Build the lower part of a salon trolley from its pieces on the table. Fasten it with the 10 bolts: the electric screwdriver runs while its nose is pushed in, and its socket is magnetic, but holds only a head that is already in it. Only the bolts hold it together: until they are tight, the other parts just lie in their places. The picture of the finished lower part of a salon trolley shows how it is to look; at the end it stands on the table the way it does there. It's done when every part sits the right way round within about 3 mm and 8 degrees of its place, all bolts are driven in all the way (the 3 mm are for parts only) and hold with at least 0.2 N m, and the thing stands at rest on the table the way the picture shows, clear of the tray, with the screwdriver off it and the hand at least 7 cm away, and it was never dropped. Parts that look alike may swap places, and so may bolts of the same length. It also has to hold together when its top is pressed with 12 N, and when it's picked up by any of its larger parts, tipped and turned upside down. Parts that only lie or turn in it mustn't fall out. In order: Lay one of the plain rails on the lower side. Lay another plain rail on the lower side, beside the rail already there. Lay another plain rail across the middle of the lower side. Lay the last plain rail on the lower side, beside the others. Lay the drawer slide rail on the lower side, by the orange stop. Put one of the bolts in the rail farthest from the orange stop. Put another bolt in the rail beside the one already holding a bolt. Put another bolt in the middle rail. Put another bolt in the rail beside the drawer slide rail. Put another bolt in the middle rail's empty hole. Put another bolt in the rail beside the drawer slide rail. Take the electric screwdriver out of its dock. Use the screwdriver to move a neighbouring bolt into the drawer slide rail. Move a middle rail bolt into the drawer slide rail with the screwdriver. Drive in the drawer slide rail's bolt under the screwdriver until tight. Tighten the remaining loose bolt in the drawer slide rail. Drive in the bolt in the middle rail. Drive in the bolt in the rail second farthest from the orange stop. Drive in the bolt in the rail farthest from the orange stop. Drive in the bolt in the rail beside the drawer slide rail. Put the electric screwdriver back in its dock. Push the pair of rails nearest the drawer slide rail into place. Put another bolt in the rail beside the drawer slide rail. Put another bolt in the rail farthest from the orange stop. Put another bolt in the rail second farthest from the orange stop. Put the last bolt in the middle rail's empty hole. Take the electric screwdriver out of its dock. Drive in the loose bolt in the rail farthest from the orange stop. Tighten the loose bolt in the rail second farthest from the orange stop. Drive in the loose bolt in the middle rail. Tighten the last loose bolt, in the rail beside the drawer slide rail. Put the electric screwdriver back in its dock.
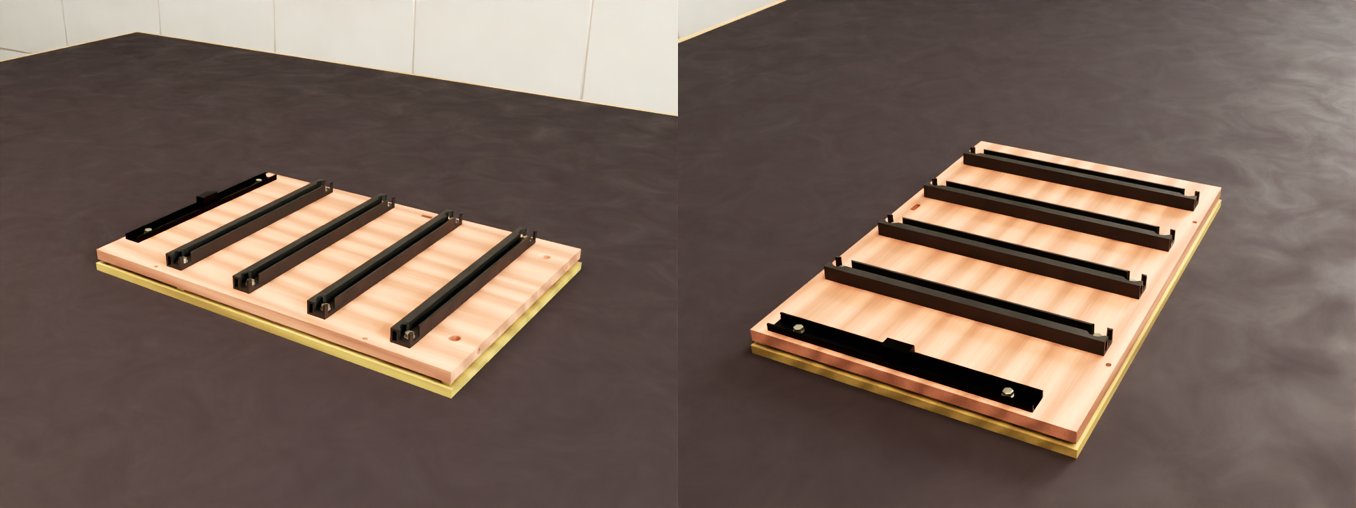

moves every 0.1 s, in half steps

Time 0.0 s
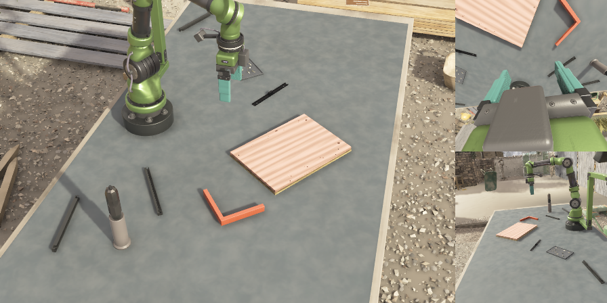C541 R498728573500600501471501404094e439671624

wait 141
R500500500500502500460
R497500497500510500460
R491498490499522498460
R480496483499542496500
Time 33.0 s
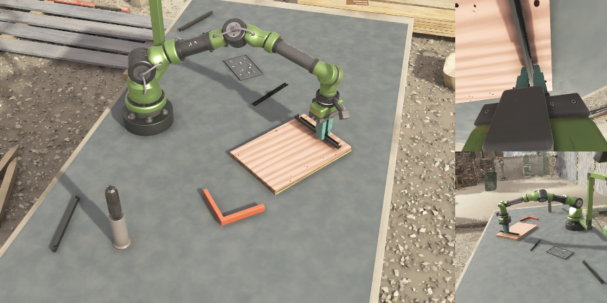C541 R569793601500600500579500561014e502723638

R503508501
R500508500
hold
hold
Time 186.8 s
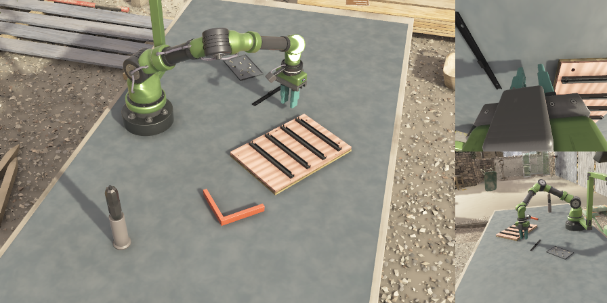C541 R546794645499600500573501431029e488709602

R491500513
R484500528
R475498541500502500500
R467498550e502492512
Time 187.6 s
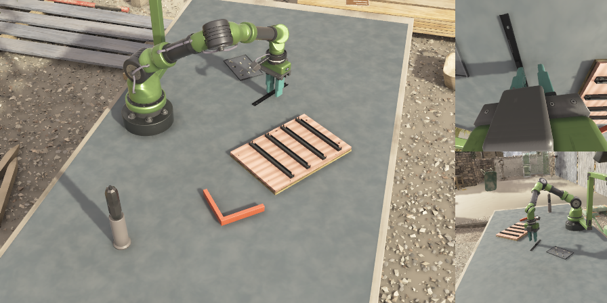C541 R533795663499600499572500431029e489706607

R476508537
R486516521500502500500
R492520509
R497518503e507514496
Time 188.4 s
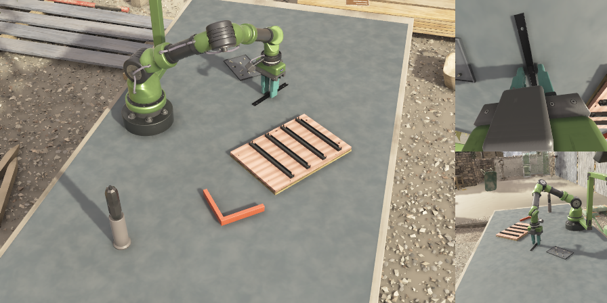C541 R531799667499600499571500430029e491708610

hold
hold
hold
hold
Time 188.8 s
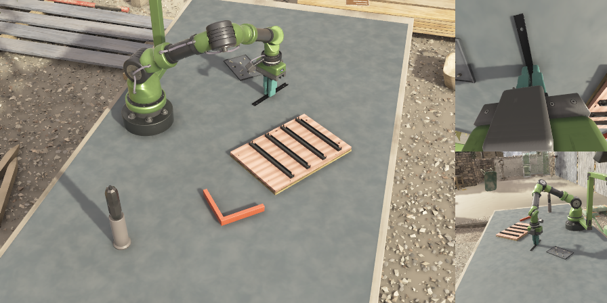C541 R531799667499600499571500430008e491708610

hold
hold
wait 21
R498490501
R497478499
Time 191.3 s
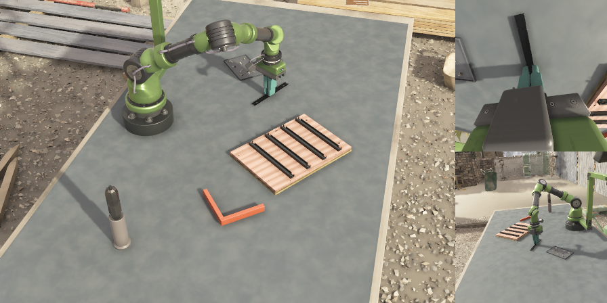C541 R531798667499600499571500430007e491708610

R496460495
R493446490500504500500
R481444472500514500500
R468448451500524500500e448460462
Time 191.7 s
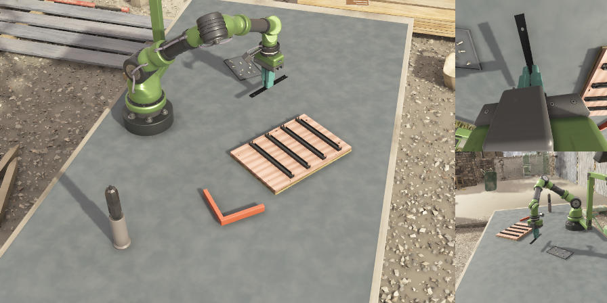C541 R528787662500600499566500425007e485701608

R453456431500532500500
R446460418501538502500
R442464415501542502500
R444466413499544503500e407460462
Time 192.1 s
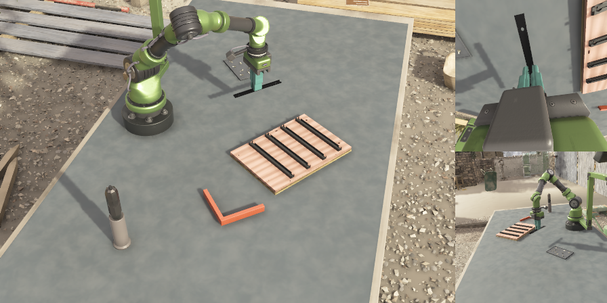C541 R518780648500600500546500411007e468691597

R449472409499548503500
R458478404501552502500
R468486397500560500500e416480480
R476492394498564501500
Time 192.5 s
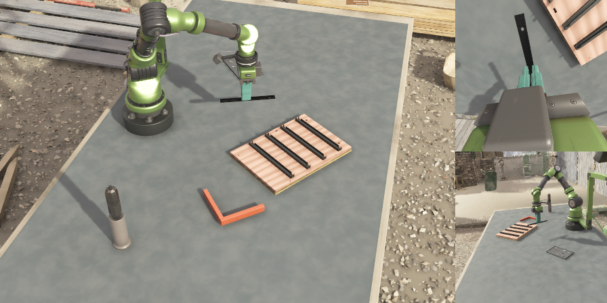C541 R509775625499600500503500400007e449685591

R481498403499558503500e447466531
R484500413501550502500e467450575
R490502415500548500500e483458574
R499508408497550499500e502482541
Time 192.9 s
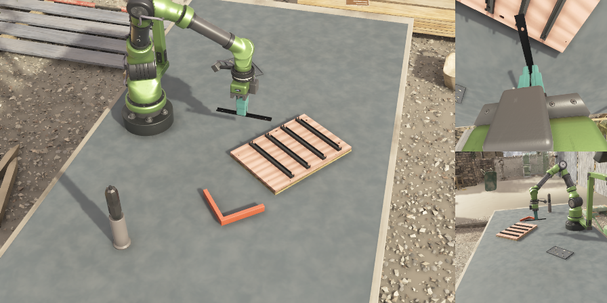C541 R506775608498600501470501405007e440677601

R509516401498550501500e520500511
R519526398500548500500e533514486
R523532399500546500500
R523532399497544499500
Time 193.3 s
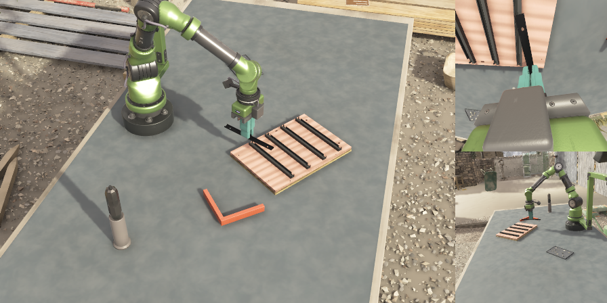C541 R510781584498600501435500424007e446680599

R521534406497540499500
R517538426500530500500
R510542451500520500500
R505542475498510501500
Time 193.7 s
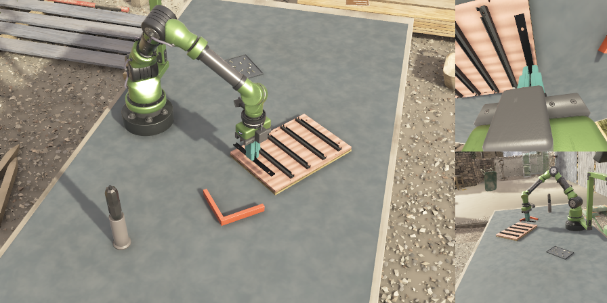C541 R513789570499600501421500439007e452687590

R501536491498504501500
R500524500
R499514503
hold
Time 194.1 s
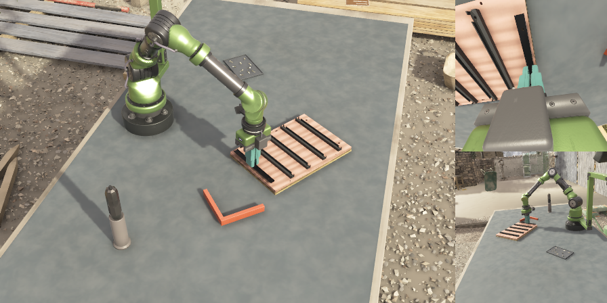C541 R513793570499600501421499439007e454689588

hold
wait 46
R500502500
R501504502
R501506502
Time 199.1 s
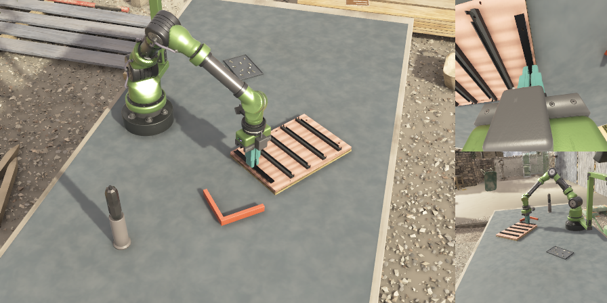C541 R513794570499600501421499439007e454690588

R498508501
R498508501
hold
R500502500
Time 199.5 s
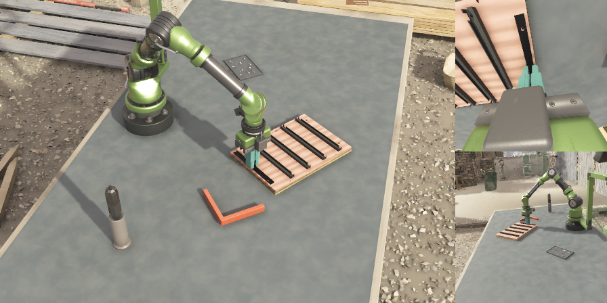C541 R513795570499600501421499439007e454690587

hold
hold
hold
hold
hold
hold
R500502500
hold
hold
hold
hold
hold
hold
hold
hold
hold
hold
hold
hold
hold
hold
hold
hold
hold
hold
hold
hold
hold
hold
hold
hold
hold
hold
hold
hold
hold
hold
hold
hold
hold
hold
hold
hold
hold
hold
hold
R500500500
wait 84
R500500500500500500515
hold
hold
hold
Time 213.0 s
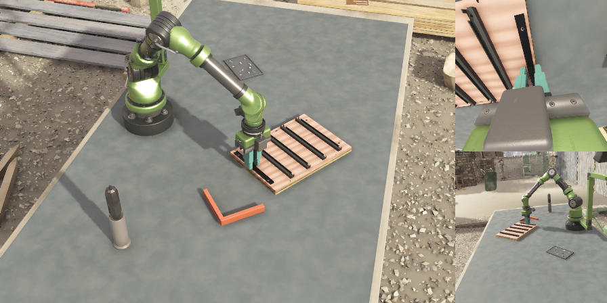C541 R513795570499600501421499439022e454690587

hold
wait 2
R500492500
R498480501
R499466511500498500500
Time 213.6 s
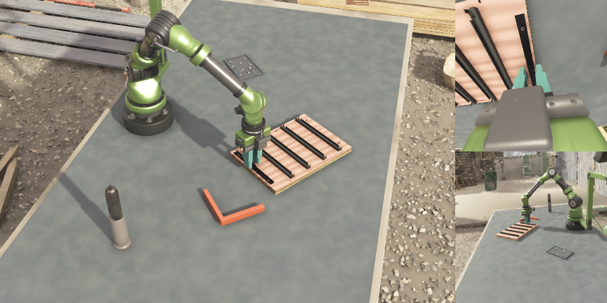C541 R513794570499600501421499439022e454689588

R500456527500492500489
R501456556500486500500e480472531
R500462582500478500500
R501468598500474500500
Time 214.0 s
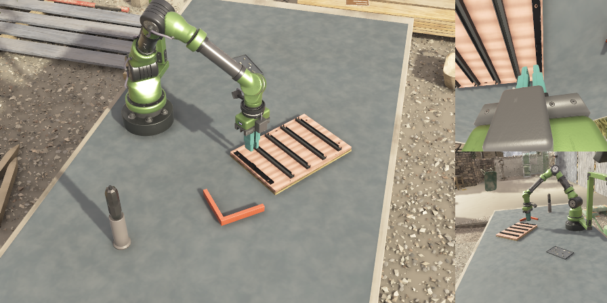C541 R513784581499600500427499432011e450683595

R503472606502472499500
R504474608502472499500
R502476608500472500500
R500478609501470502500e499484538
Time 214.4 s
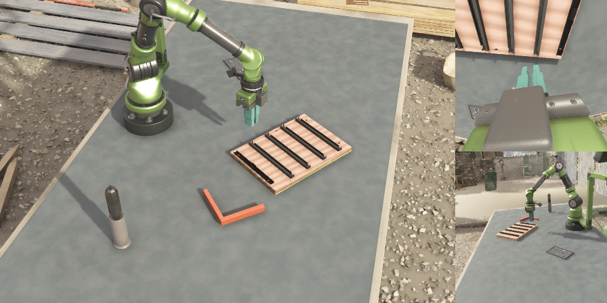C541 R513779604499600500443500418011e449677605

R502482608501470502500
R502488608500470500500
R503494610502470499500
R500498609502470499500e522502516
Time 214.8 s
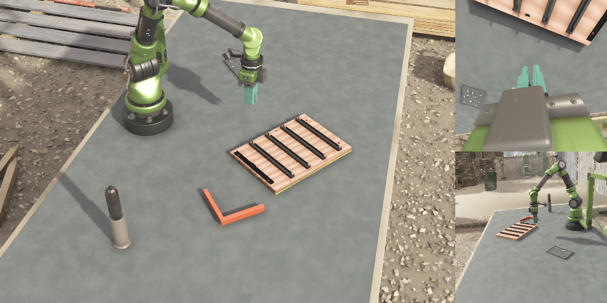C541 R513776627499600500462499407011e450675612

R498502609500472500500
R498502609500472500500
R501502611502470499500
R503500610502470499500
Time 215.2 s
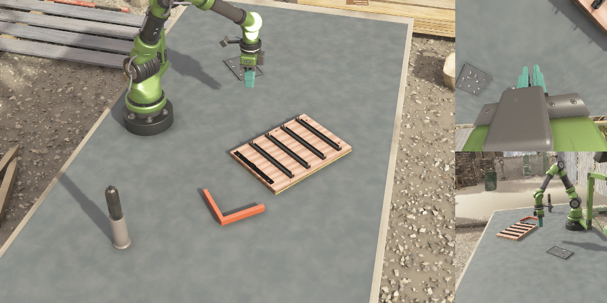C541 R513776650499600499483499401011e457677616

R503500610500470500500
R502502608500470500500e558524524
R502506608502470499500
R502510608502472499500
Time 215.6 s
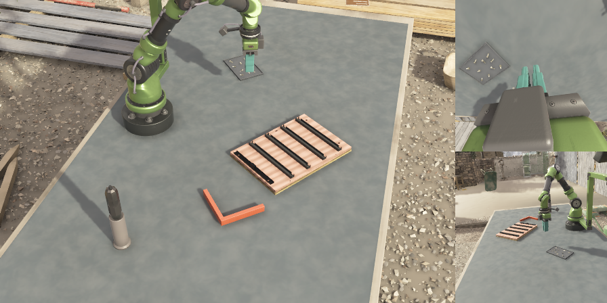C541 R513777673499600499505499400011e469682622

R503512610500472500500
R501516613500470500500
R499518611502470499500
R500518609502472499500
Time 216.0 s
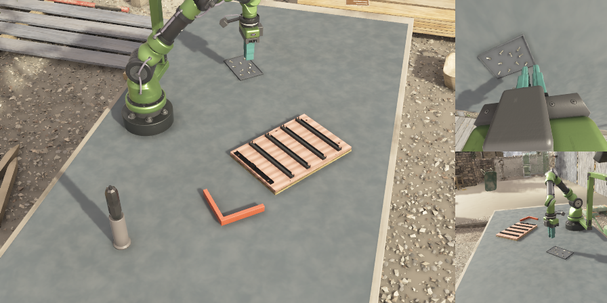C541 R513780697499600499527499404011e480689636

R501514604502472499500e539546565
R500512582502478499500
R499508552502486499500
R501504525
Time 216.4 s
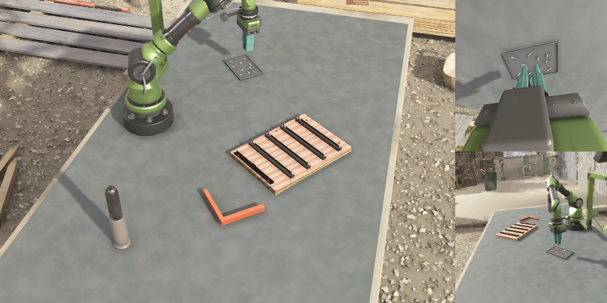C541 R513783714499600499542500409011e486697648

R502502508500498500500
hold
R500500500
hold
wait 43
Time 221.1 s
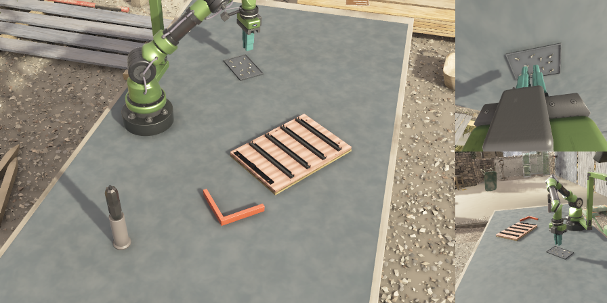C541 R513783715499600499542500409011e486698648

R498500501500494500500
R497502503500486500500
R495504504500472500500
R492504507500452500500
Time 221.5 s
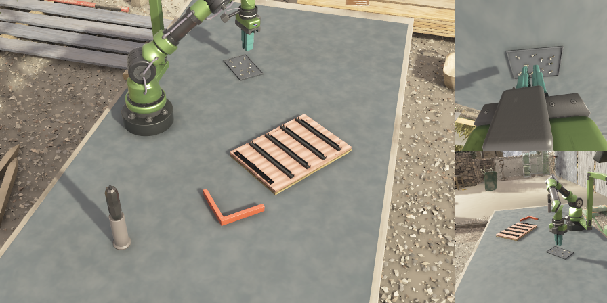C541 R512783716499600499556500417011e486698649

R488506510500438500500
R486508510500430500500
R486510510500428500500e510514499
R485510511500426500500
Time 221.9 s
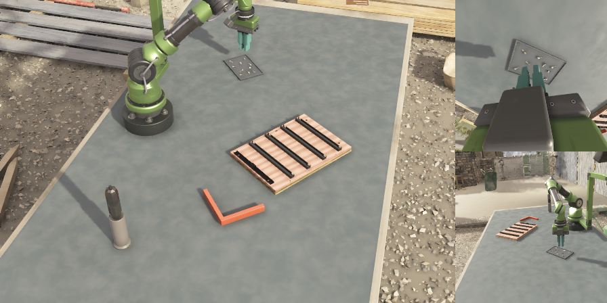C541 R509785718499600499589500455011e488700649

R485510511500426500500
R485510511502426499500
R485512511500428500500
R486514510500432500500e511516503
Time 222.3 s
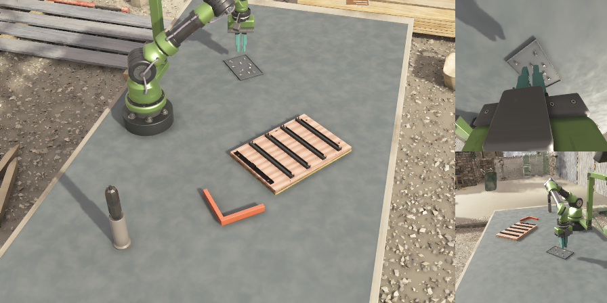C541 R506787720500600499600500507011e489702650

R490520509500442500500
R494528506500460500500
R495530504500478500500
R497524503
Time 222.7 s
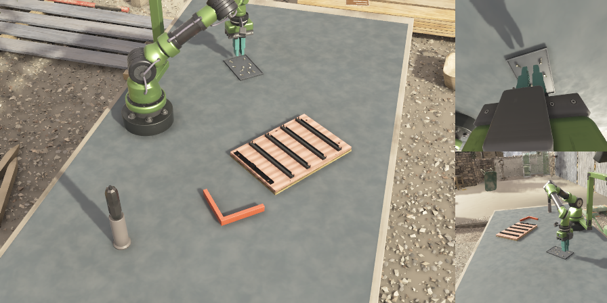C541 R504793722500600499595501533011e491706651

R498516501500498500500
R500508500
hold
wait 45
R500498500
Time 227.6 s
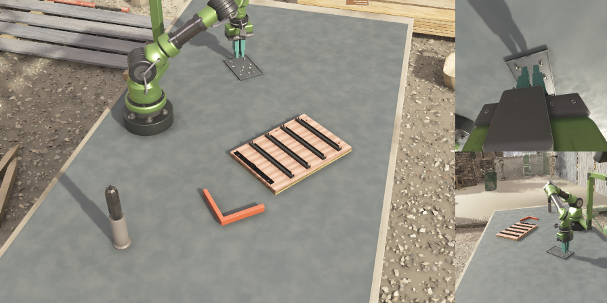C541 R504794722500600499594501533011e492707652

R500492500
R501482502500502500500
R506474506500508500500
R513472515500514500500
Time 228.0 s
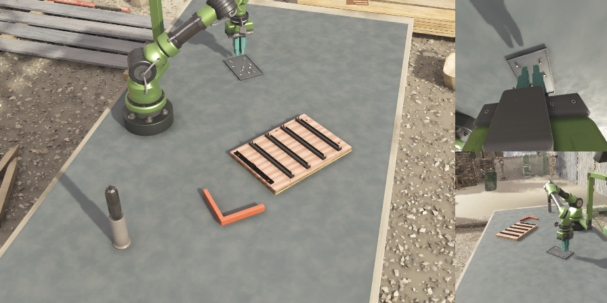C541 R505791722500600499595501530011e491705652

R519484528500522500500
R519500534500528500500
R515518529500526500500
R510526520500518500500
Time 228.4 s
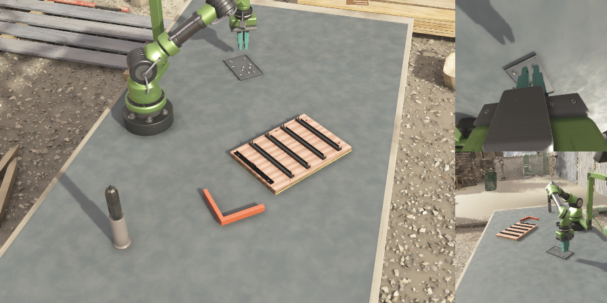C541 R508790728499600499599501513011e490708658

R505526511
R501518504
hold
hold
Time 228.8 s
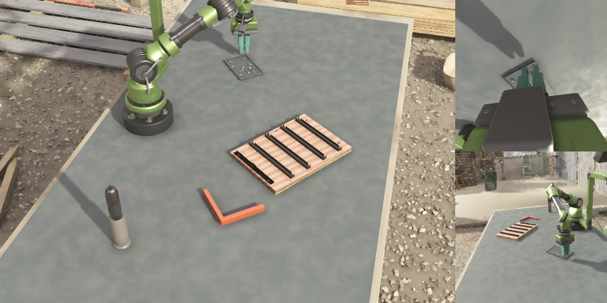C541 R509794730499600499600501510011e491710659

hold
hold
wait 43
R501502496
R503504489
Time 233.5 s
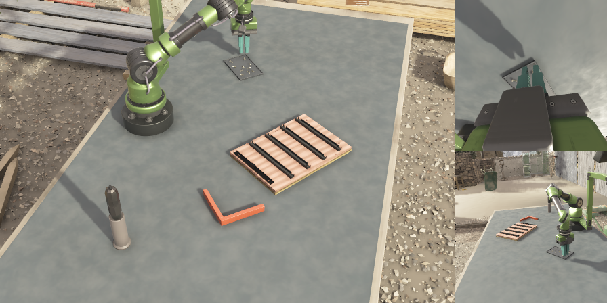C541 R509795729499600499600501510011e491710659

R503506476
R505508467e509496468
R504512465500498500500
R503516470
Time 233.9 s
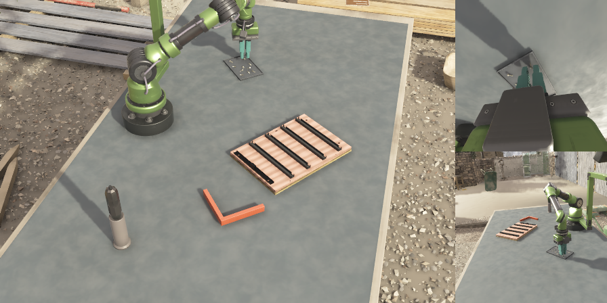C541 R510797722499600499599501511011e493709654

R504516478
R503516489
R501514496
R499510498
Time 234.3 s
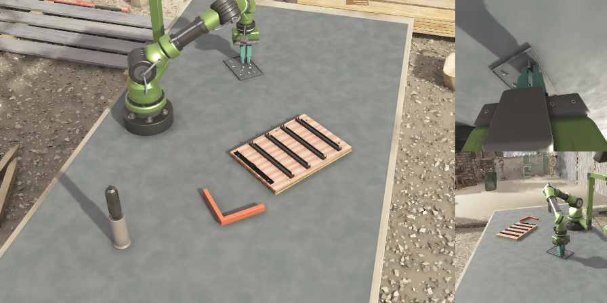C541 R510800720499600499599501511011e494710652

R499506498
hold
hold
R500502500500500500500
hold
hold
R499504498
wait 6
R499502498
R500498500
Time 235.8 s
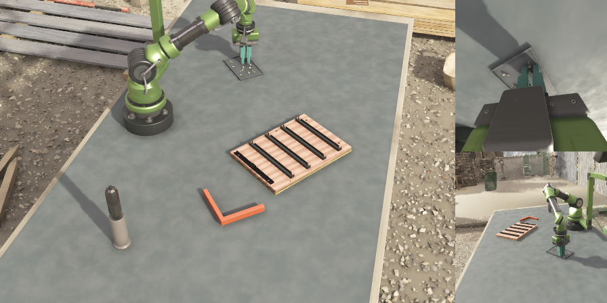C541 R510800720500600500599500511011e494710652

R500496500
hold
hold
R498500501
hold
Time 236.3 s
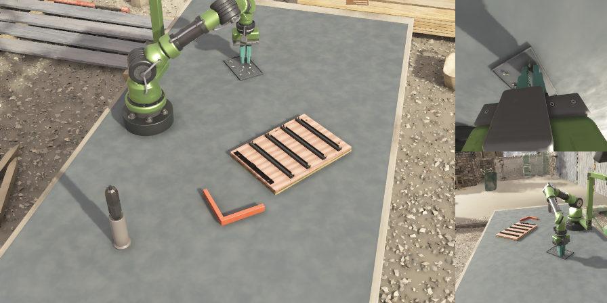C541 R510800720500600499599501511011e494710652

hold
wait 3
R501500502
hold
hold
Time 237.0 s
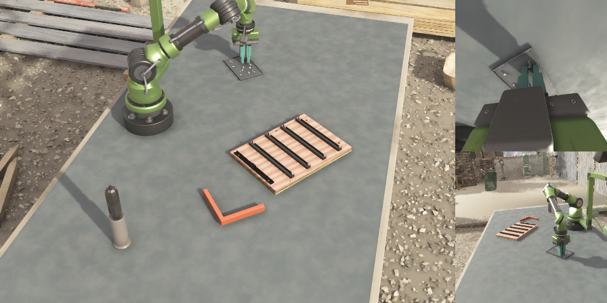C541 R510800720500600499599501511011e494710652

hold
hold
hold
hold
hold
R501500497
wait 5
R499500503
hold
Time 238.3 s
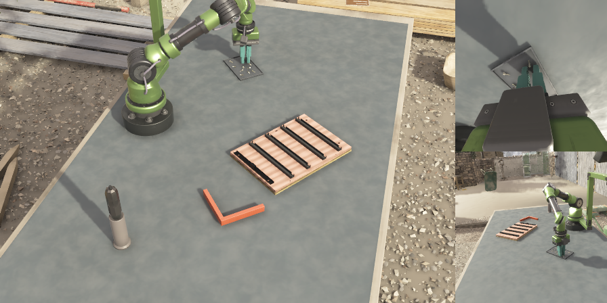C541 R510800720500600499599501511011e494710652

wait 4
R500500500500500500497
R500500500500500500508
hold
R500500500500500500497
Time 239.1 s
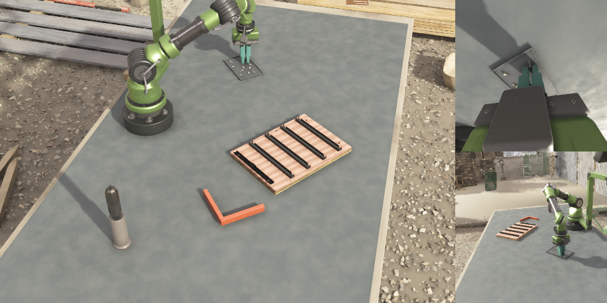C541 R510800720500600499599501511009e494710652

R500500500500500500497
hold
hold
hold
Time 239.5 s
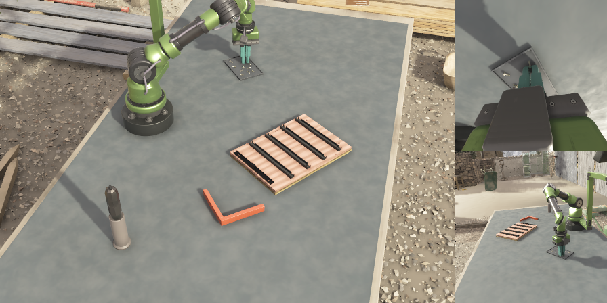C541 R510800720500600499599501511006e494710652

hold
hold
R500500500500500500508
R500500500500500500504
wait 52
R500498500
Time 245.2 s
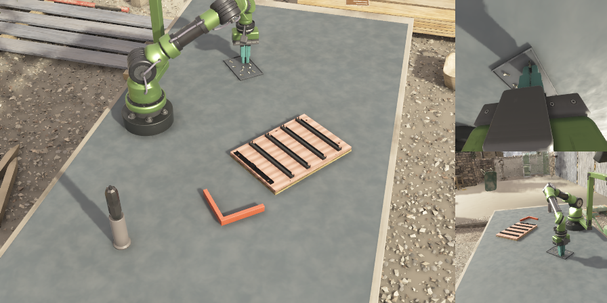C541 R510800720500600499599501511006e494710652

R500490500
R501478497
R504460492498500501500
R509450481496498499500
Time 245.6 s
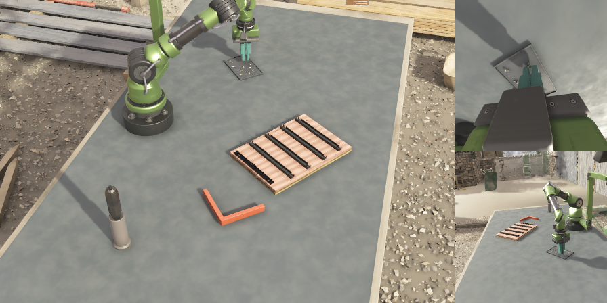C541 R510795720499600499599501511006e492707651

R520452456489494499500
R534458433483492499500
R542464414478490496500
R544468405475488495500
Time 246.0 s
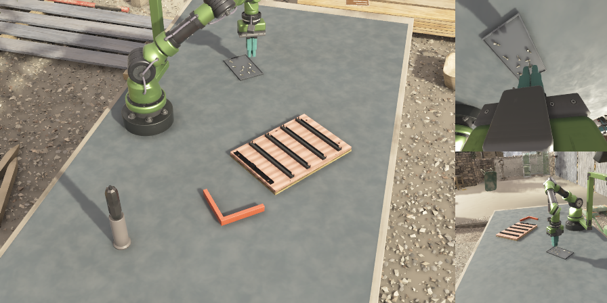C541 R517786707501599488599501516006e489700646

R548470399474488496500e487478473
R551470401474490496500
R551472401475490495500
R550476399475488493500
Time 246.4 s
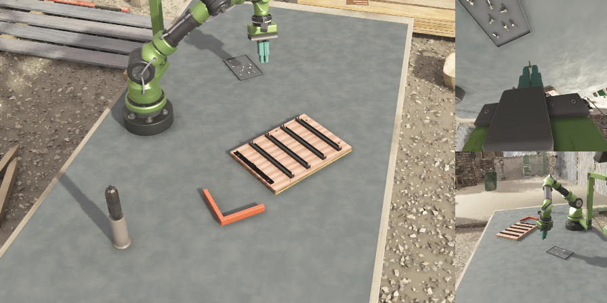C541 R527779686506596471597501524006e486696641

R554484397475488493500
R558492396475488493500
R556496397474488491500
R554498396474488491500
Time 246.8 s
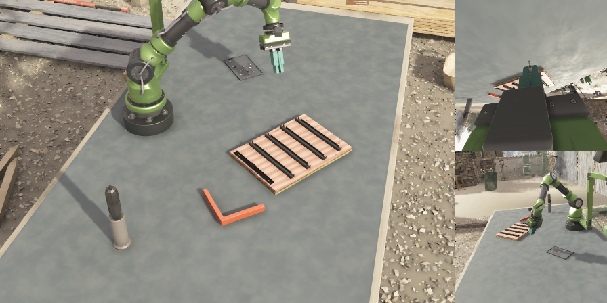C541 R539777664515588455595501533006e484693637

R554498397476488491500e501500477
R554498397476488491500
R552498398476488489500
R552498398476488489500
